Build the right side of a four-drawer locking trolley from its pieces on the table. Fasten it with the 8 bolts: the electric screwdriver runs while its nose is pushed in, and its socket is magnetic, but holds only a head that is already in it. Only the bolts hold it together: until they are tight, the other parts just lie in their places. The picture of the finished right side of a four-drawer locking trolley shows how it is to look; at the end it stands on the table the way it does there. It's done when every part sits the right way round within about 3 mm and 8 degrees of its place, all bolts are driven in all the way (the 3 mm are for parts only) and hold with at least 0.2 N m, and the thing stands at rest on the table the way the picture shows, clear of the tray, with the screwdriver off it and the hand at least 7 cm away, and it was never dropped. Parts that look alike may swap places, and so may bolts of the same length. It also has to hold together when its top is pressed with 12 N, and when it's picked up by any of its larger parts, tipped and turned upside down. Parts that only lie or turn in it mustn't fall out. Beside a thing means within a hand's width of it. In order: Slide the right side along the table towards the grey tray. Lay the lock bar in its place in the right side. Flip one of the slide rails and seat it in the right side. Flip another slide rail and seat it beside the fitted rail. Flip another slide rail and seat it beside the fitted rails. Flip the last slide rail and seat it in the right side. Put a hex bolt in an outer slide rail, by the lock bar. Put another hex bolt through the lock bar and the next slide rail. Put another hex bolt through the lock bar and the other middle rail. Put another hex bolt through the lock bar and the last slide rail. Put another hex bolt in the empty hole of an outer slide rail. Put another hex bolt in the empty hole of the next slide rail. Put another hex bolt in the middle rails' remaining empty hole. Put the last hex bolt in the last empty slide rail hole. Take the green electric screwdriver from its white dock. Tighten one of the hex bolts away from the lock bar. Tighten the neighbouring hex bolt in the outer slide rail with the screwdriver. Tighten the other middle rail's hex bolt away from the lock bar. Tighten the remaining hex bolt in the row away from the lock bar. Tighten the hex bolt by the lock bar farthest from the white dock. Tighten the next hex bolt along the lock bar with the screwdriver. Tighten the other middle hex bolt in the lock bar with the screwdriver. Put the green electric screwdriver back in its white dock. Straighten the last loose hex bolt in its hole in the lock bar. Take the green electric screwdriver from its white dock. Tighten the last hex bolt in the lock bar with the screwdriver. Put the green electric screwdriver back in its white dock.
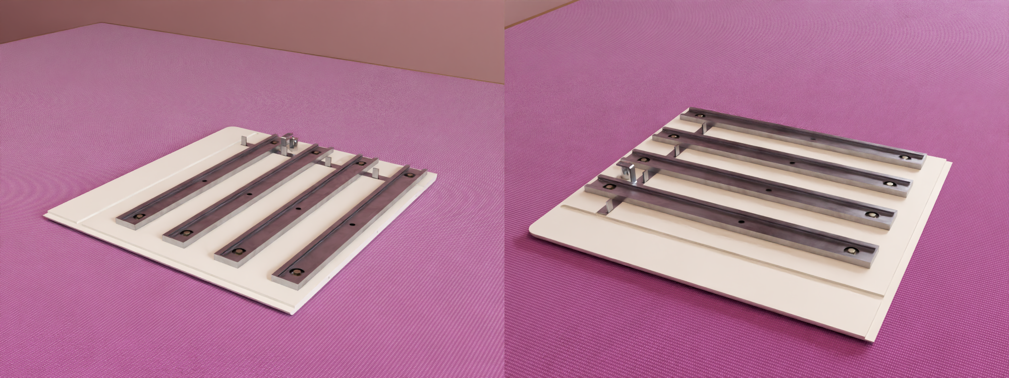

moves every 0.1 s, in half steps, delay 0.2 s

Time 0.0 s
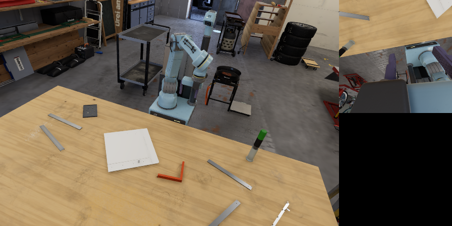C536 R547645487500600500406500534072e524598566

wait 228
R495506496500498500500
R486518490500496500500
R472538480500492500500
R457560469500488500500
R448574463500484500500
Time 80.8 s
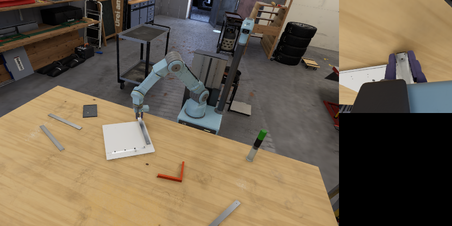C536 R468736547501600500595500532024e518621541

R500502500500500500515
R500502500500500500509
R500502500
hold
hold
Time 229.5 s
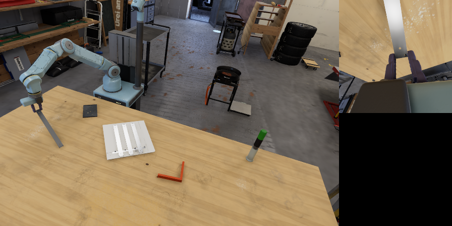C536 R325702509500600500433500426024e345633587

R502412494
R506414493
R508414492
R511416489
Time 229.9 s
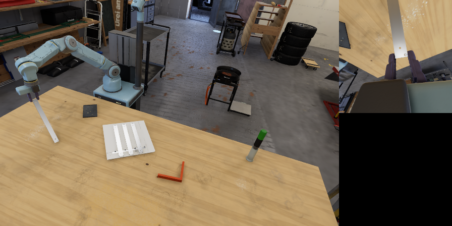C536 R326683508500600500433500426024e350629586

R513414489
R529430506503504503500
R549444526505508505500e529460523
R566468545508510508500
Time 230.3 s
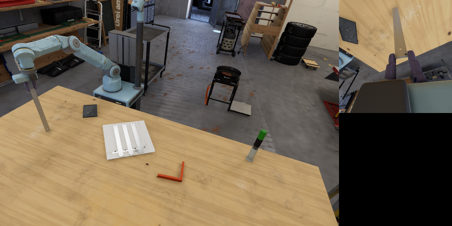C536 R330665507499600501432500427024e357627583

R575488558510512509500
R583498560512514510500
R586500563513516512500
R586498563514516510500
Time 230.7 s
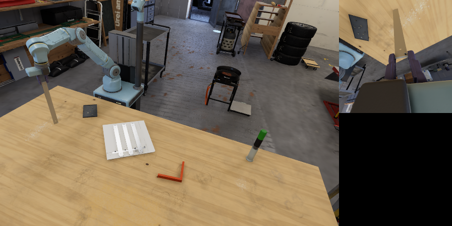C536 R346661519493599508426500433024e365613595

R582498564512514510500
R581498566512514510500
R587498568514514508500
R584498563514514508500e539476532
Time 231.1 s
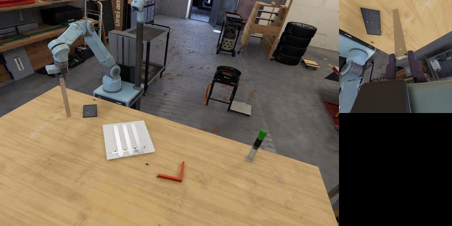C536 R364661533486597519418500442024e377603605

R586498565514516508500
R588498566514516508500
R586498565514514508500
R584498565515514506500
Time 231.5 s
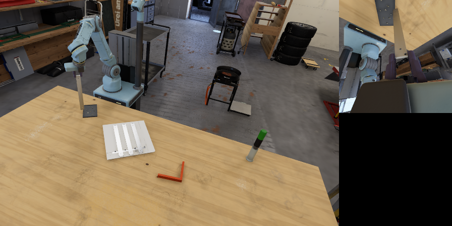C536 R380661546483594530413500451024e384599610

R585496567515514506500
R584498565515514506500
R579500559515514504500
R562500544513512504500
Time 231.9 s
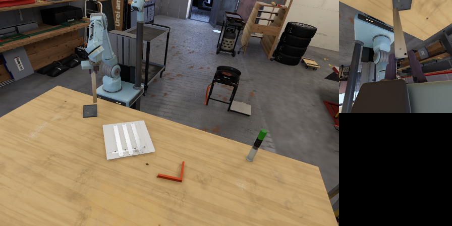C536 R399661561482589542408500461024e393596617

R543498531510508503500
R523498515
hold
hold
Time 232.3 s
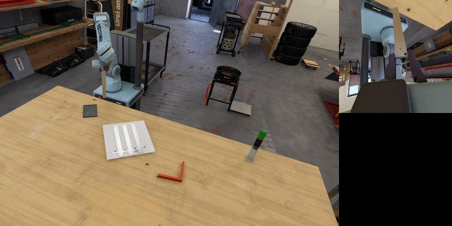C536 R411661570483585550405500468024e397595620

hold
hold
B500503500
B500511500
B500523500
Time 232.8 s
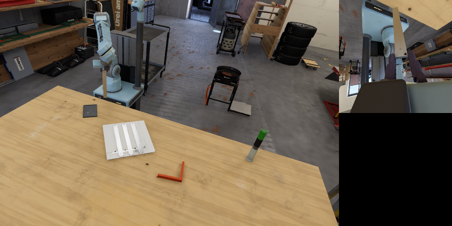C536 R411661570483585550405500468024e398595620

B500535500
B500545500
B500553499
B501557499
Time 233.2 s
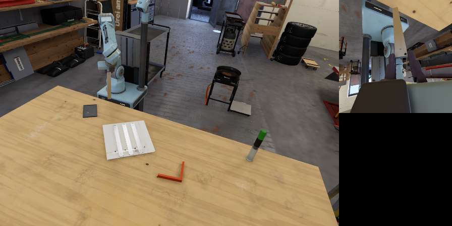C536 R425661565483585550405500468024e411595615

B501561500
B500563500
B500561500
B500555499
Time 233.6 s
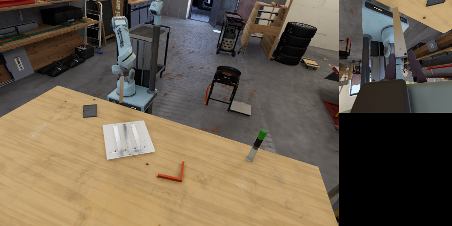C536 R450661556483585550405500468024e436595606

B500548499
B501541500
B501531500
B500519500
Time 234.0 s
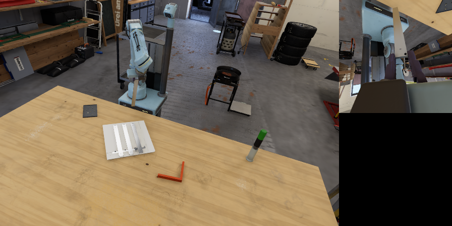C536 R469661549483585550405500468024e452595600

R497498503
hold
hold
hold
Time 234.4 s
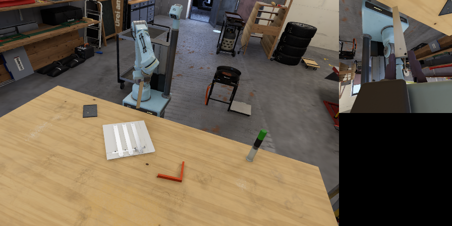C536 R475661547483585550405500468024e461595597

hold
hold
hold
hold
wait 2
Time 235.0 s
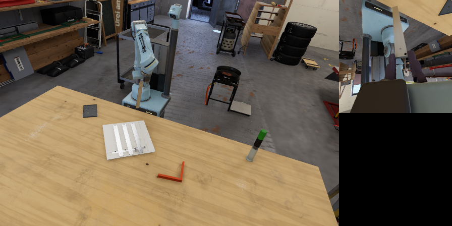C536 R475661547483585550405500468024e461595597

hold
R502510499
R505526497
R511530476
R519524445
R526516422
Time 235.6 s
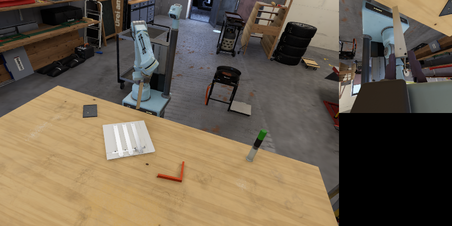C536 R476664546483585550405500468024e460596593

R529512417
R531512417
R530514415
R529518417
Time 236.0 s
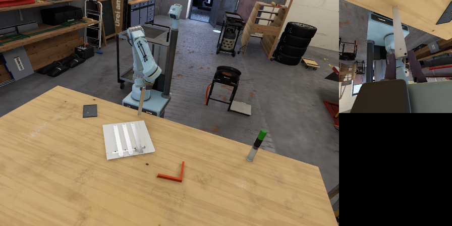C536 R481668530483585550405500468024e458604574

R527524418
R526530420
R524532420
R524538420498500499500
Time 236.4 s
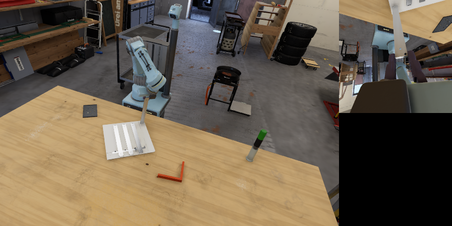C536 R487672512483585551405500468025e462616556

R526542422494500498500
R527546425489500495500
R526554422481500493500
R522558427475500491500e502552463
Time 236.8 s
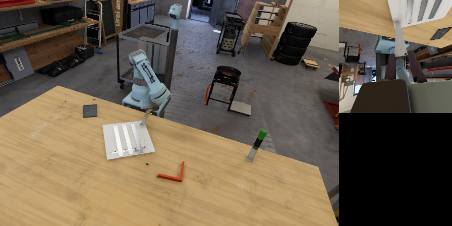C536 R493681494484586549405500468024e469630542

R523562432474500491500
R520570437474500491500
R520574443472500490500
R518576451472500490500
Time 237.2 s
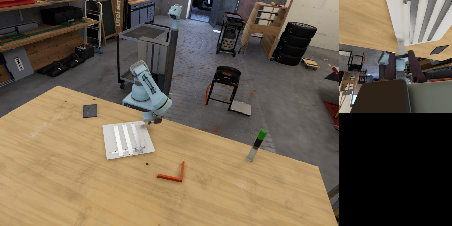C536 R498694479489593534405500468024e470641535

R514580456472500490500
R511584461472500490500e463524485
R507584469472500490500
R505582474477500492500
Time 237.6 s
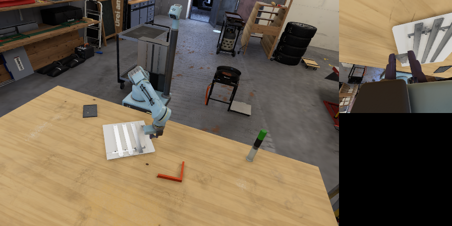C536 R502710469494598517405500468024e467646532

R505574483485500494500
R503560490
R504546495
R503532497
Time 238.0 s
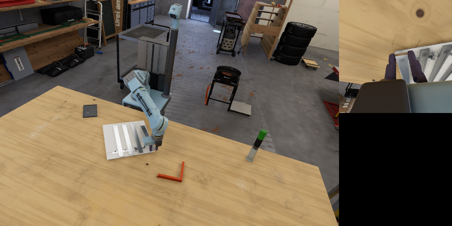C536 R503729463500600501405500468025e461654528

R501522498
R500512500498500499500
hold
hold
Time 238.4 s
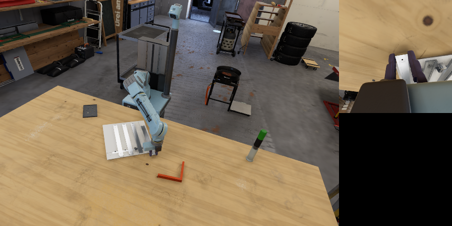C536 R504736463500600501405500468024e462657527

hold
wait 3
R500502500500500500515
R500502500500500500509
hold
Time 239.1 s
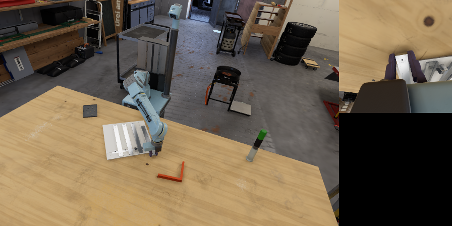C536 R504736463500600500405500468025e462657527

hold
hold
R502494501
R502484501
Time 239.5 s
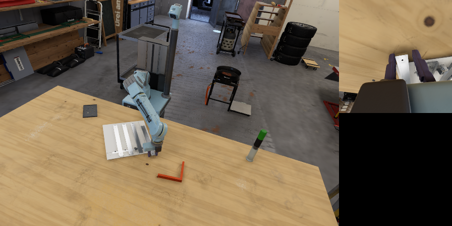C536 R504736463500600500405500468033e462657527

R502468501e496488505
R500458500500500500506
R501458498
R502466499
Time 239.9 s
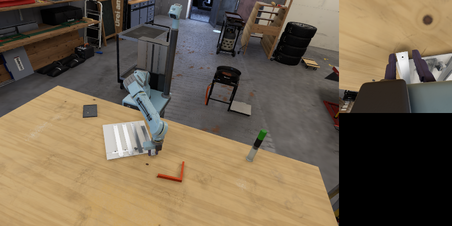C536 R504731463500600500405500468033e461654528

R502482501500500500497
hold
hold
hold
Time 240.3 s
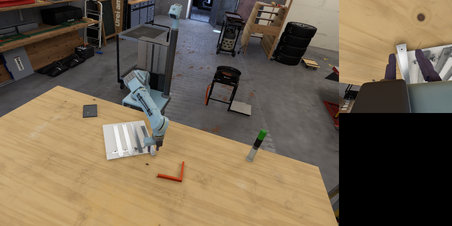C536 R504726463500600500405500468036e462652529

hold
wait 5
R498500506502500501514
R494500521
R490500543502500501500
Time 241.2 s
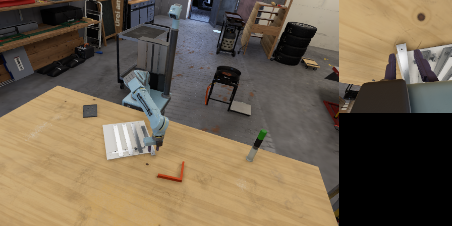C536 R504726463500600501405500468043e462652529

R485498569506500502500
R480498586508500502500
R478500594508500502500e457452534
R479502598508500502500
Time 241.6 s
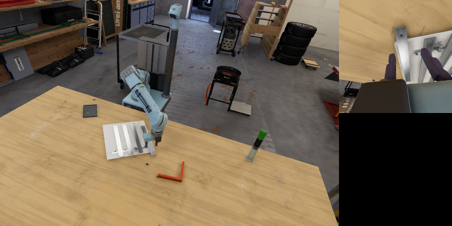C536 R501726477499600504405500468050e455643534

R478502602507500504500
R478500600507500504500e469458537
R478500595508500502500
R477500583508500502500
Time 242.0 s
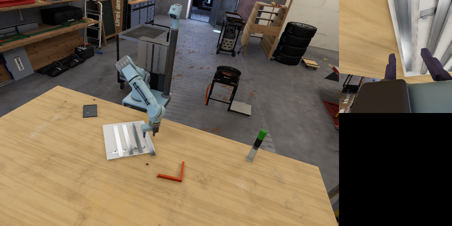C536 R497726496497600508405500468050e449635540

R484500564506500502500
R491500539504500501500
hold
R499500504
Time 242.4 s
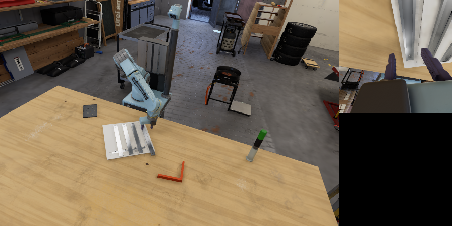C536 R493726513495599513405500468050e444627548

hold
hold
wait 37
R499502498500500500486
R494510490495500496500
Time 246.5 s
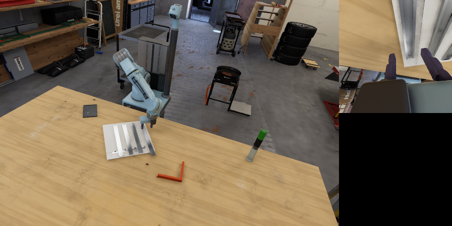C536 R493726514495599513405500468050e444627548

R491522481487500494500
R486528475485498496500
R486530475485498496500
R490526483489500495500
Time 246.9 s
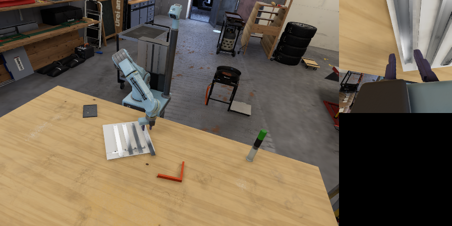C536 R491730510498600506405500467036e442628547

R496520493e492512492
R499518498498500499500
R499516498
R500508500
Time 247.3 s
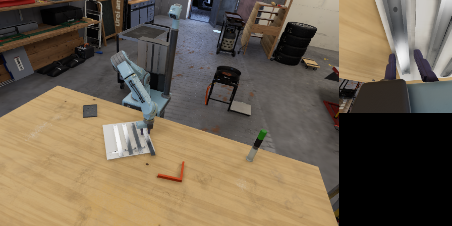C536 R489735508500600501405500467036e441631546

hold
hold
R500502500
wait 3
R500500500
hold
hold
R500500500500500500464
hold
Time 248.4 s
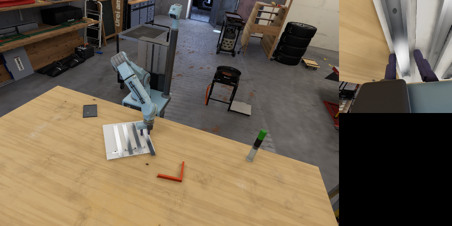C536 R489736507500600501406500467036e441631545

hold
hold
hold
hold
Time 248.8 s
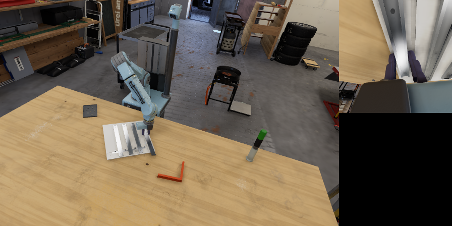C536 R489736507500600500406500467024e441631545

R499490502
R499472502
R495452496500508500500
R486432490498518499500e488468534
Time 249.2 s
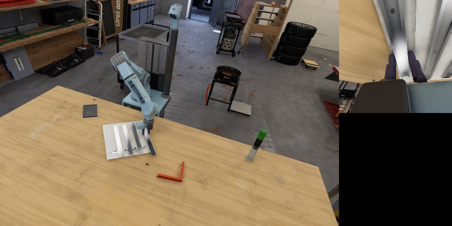C536 R489733508500600501406500467024e441629547

R475436485498534499500
R466464480500552500500
R461488475500562500500
R458496472500566500500
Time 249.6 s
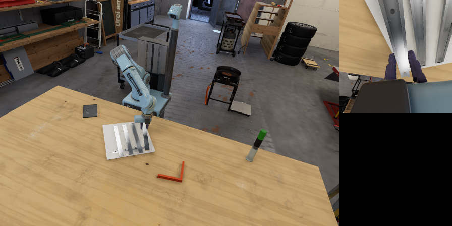C536 R485722505500600500401500487024e439624553

R460500472500566500500e492504500
R460502470500564500500
R460500470500564500500
R460498470498564501500
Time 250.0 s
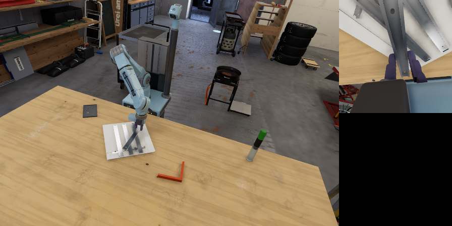C536 R476722499500600501407500537024e438623554

R458500472498566501500
R458500472500566500500
R458500474500566500500e493508494
R458500474499566502500
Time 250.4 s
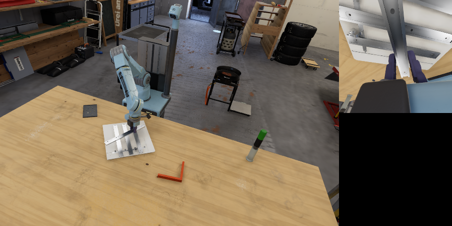C536 R467722493500600500436500577024e438624553

R456500473500566500500
R458500474500566500500
R459500474500564500500
R460500472499566502500
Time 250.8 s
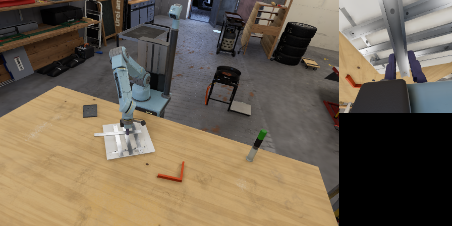C536 R457722487501600501488500599024e437626552

R456500471499566502500e497514489
R458500472500566500500
R458500474500564500500
R458500474499564502500
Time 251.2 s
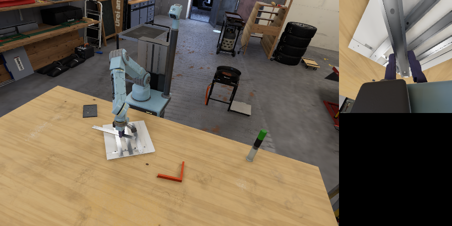C536 R448722480501600501539499592024e437629549

R458500474499564502500
R458500474498564499500
R461504475498560499500
R469510479500552500500e494524484
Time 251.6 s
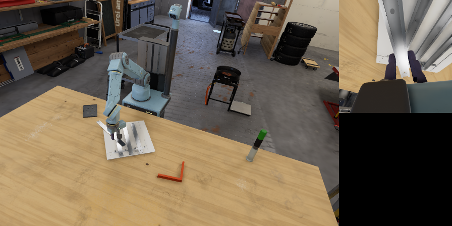C536 R438722474501600500578500562024e438632546

R476516483500538500500
R482524491500524500500
R490528497499512502500
R496530499499506502500
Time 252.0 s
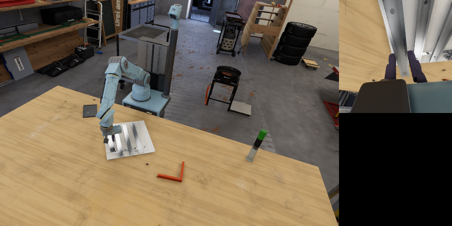C536 R433726471501600500594499535024e437637543

R498530499
R500528500
R502520501502500499500
R500508500
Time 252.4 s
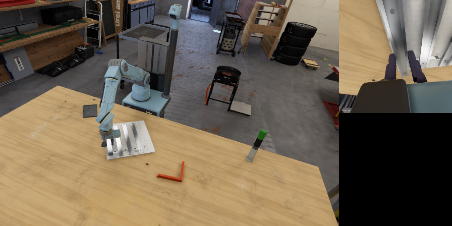C536 R432733470500600499595500533024e437640541

hold
hold
hold
hold
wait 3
